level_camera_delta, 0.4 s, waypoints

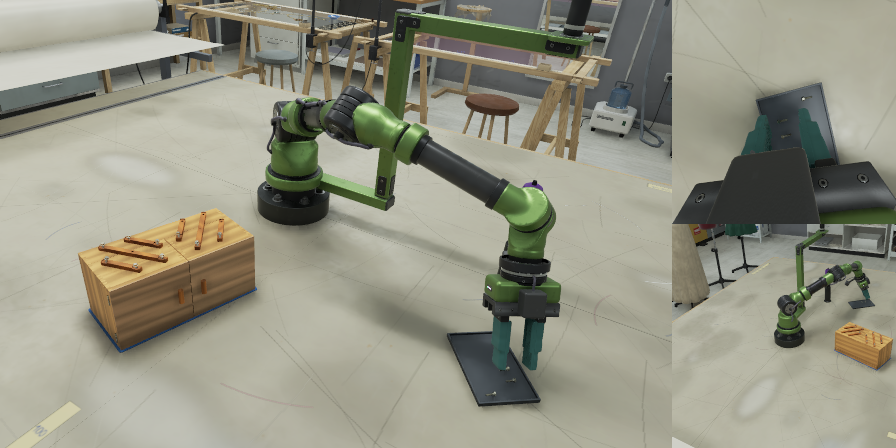R 300 535 547, 2 93 -37, -100 0 -5, 35. Camera 1348, 3 51 86, 100 -6 0

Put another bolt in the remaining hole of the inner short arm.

R508520498499495500500
